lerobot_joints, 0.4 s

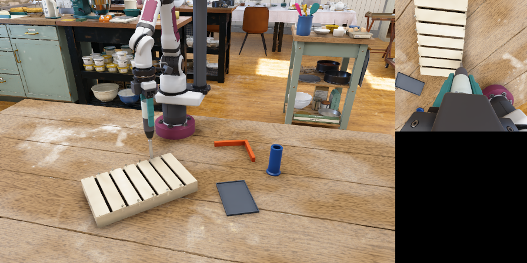R joints -1 5 124 -16 59 32, 292 6 949, 0 0 -100, -72 -69 0, 35. Camera 1113 360 1376, -86 -20 -47, -23 97 0
{"j1.pos": -1.2, "j2.pos": 5.1, "j3.pos": 124.4, "j4.pos": -16.0, "j5.pos": 58.9, "j6.pos": 31.7, "grip.pos": 43}

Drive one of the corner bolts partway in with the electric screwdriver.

{"j1.pos": -1.2, "j2.pos": 4.5, "j3.pos": 124.1, "j4.pos": -16.4, "j5.pos": 59.4, "j6.pos": 31.6, "grip.pos": 1}
